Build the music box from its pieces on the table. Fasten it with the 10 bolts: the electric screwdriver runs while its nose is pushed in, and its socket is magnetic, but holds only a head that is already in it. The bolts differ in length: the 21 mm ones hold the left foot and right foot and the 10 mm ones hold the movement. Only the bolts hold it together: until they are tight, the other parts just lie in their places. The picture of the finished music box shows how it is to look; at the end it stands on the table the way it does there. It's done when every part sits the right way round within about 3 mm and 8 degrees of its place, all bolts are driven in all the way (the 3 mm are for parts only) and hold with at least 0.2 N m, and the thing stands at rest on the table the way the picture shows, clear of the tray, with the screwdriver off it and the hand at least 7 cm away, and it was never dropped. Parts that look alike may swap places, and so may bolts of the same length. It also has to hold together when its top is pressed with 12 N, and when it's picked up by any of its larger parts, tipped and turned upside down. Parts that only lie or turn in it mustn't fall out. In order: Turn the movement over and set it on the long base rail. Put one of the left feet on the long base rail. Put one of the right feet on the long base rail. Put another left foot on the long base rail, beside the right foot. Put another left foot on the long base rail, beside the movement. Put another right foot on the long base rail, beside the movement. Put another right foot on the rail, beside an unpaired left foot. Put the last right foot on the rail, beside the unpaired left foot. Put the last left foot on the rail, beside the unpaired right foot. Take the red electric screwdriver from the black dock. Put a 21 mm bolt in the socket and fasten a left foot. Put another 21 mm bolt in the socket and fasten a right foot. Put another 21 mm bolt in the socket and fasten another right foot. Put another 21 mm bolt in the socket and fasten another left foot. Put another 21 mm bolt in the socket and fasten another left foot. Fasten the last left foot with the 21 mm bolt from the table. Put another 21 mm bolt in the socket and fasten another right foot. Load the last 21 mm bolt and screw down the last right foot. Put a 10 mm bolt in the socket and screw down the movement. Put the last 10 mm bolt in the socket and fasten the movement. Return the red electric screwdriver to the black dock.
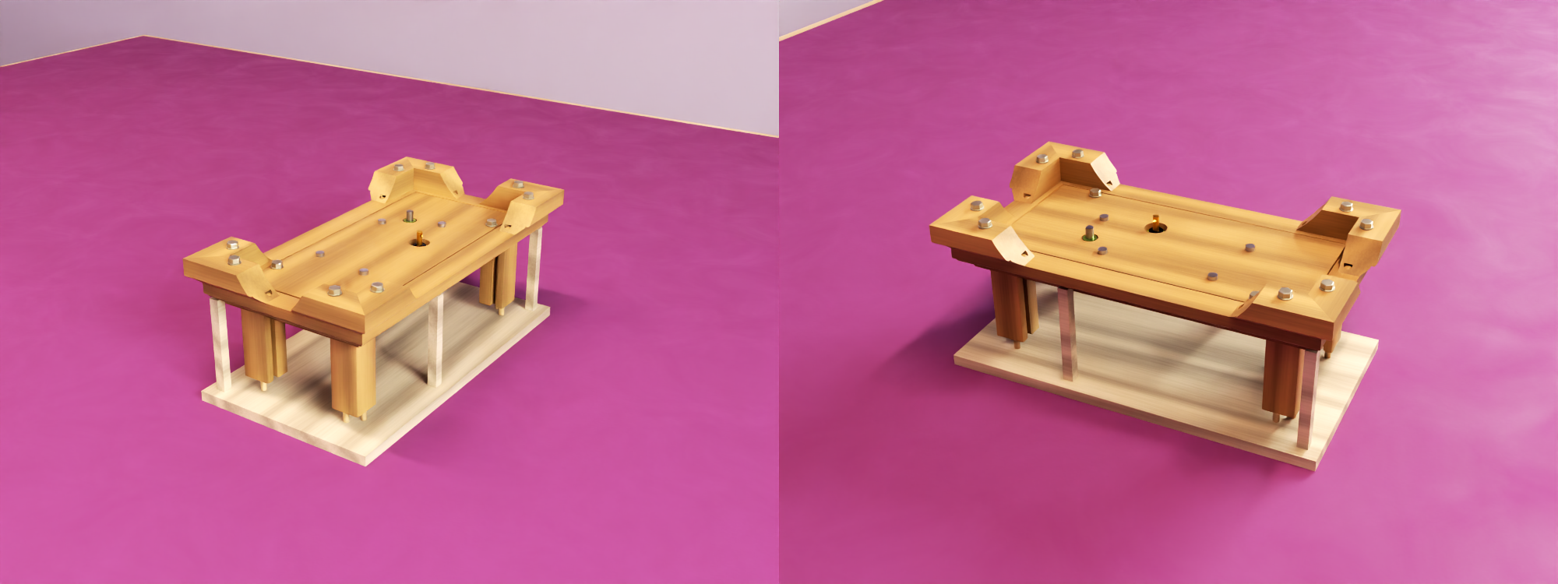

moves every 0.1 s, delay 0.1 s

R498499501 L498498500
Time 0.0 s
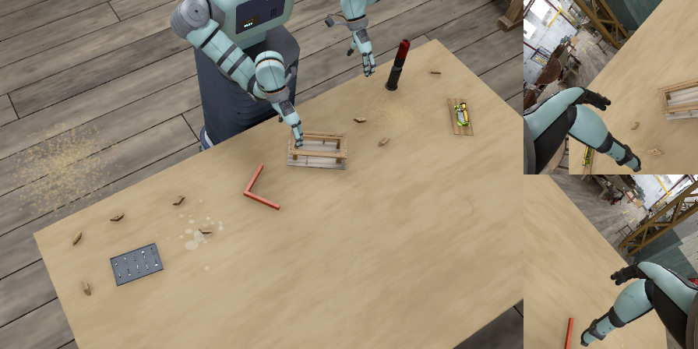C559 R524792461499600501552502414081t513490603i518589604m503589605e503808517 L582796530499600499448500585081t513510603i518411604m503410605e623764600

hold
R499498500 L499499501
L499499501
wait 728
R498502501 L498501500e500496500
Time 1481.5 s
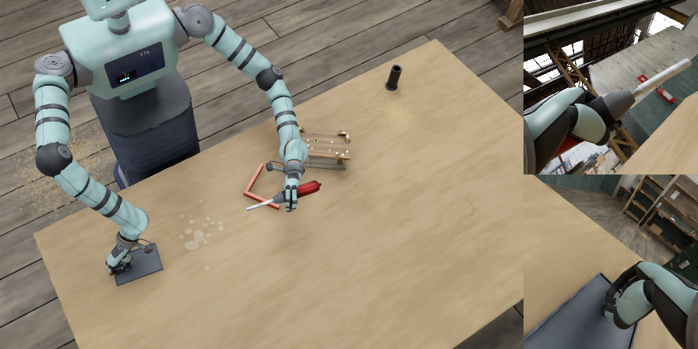C559 R398872386512598482414501449000t515535589i516544591m506537553e368775427 L526835420495552415498585552000t512465602i517460603m504466601e510822540

hold
hold
R499498501
hold
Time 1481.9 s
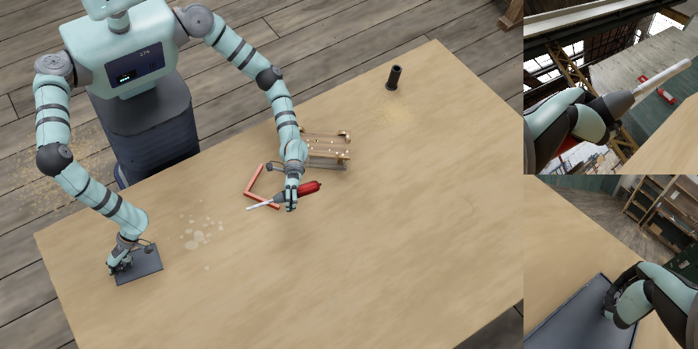C559 R398873385512598482414501449000t515535589i516544591m506537553e368776427 L526835420495552414498586552000t512465602i517460603m504466601e510822540

hold
R498491502
R497482502
R497484502
hold
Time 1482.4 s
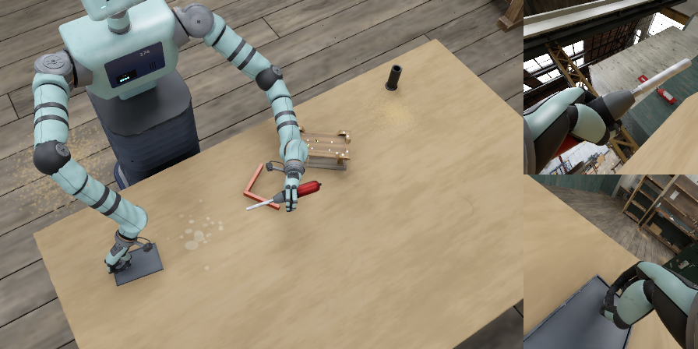C559 R397869386512598482414501449000t515535589i516544591m506537553e367772427 L526835420495552414498586552000t512465602i517460603m504466601e510823540

hold
hold
hold
R494497503t500501499m500500501
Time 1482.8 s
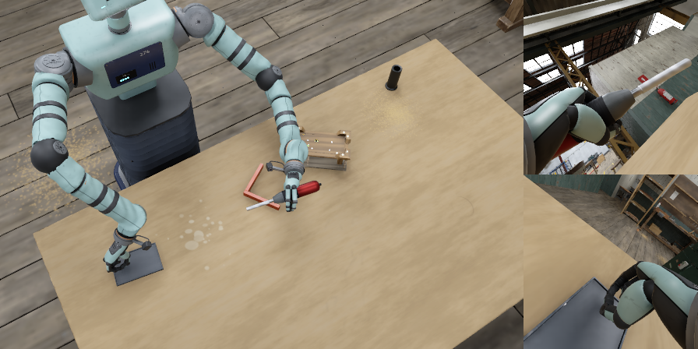C559 R397868386512598482414501449000t515535589i516544591m506537553e366771427 L526835420495552414498586552000t512465602i517460603m504466601e510823540

R487496505500499500500t500499500i500501500m500500503
R484496507500498500500t500493501i499507501m500498505
R483497507t500492502i499508501m500499507
R488498505
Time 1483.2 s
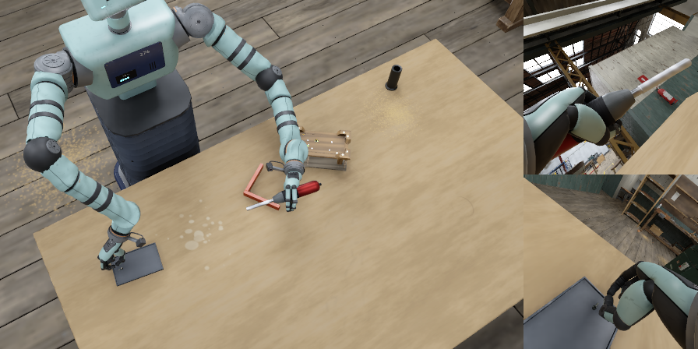C559 R392867388512598482415501447000t515531590i515548591m506536557e363769427 L526834420495551414498586552000t512465602i517460603m504466601e510822540

Rm500501503
R499498501t500499500m500501502
hold
hold
hold
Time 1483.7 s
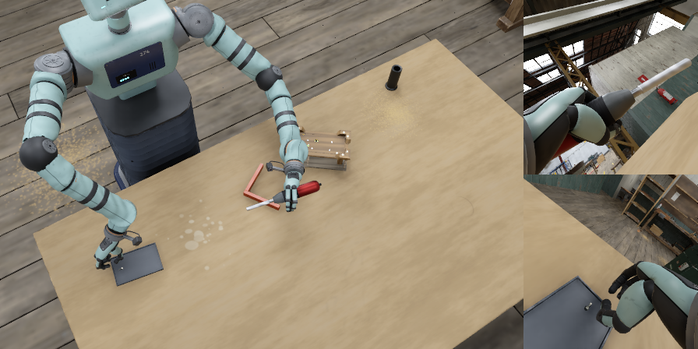C559 R390867389512598482415501448006t515527591i515553592m506537562e361768427 L526835420495552414498586552000t512465602i517460603m504466601e510822540

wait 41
R499498501500499499500
R500494501502496499500e492500499
R501490501504492498500
R502492502506488497500e483498499
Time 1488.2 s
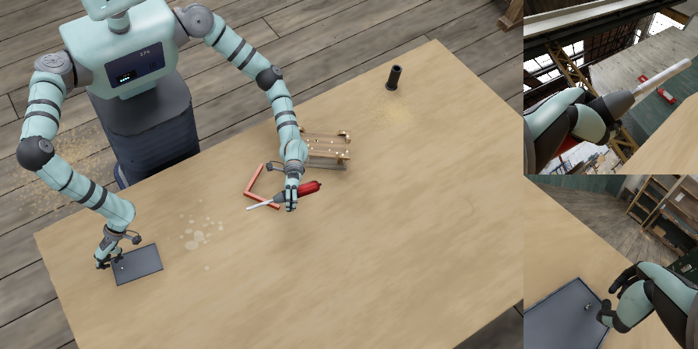C559 R391866389514598485417503444006t515527591i515553592m506537562e359768426 L526835420495552414498586552000t512465602i517460603m504466601e510823540

R504495502507486497500
R504497502507485497500
R503497502506484496500
R502496501505483496500
